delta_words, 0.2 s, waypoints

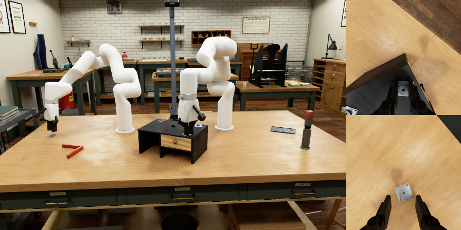R -768 528 1608, -5 99 -16, -76 6 64, 48. L 69 419 1212, 0 100 -1, -80 0 -59, 19. Camera 585, 0 27 96, 100 1 0

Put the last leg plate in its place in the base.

R right 1 down 7 away 6 tipnear 5 ccw 13 tipleft 5 L down 3 away 1 tipaway 0 close 19
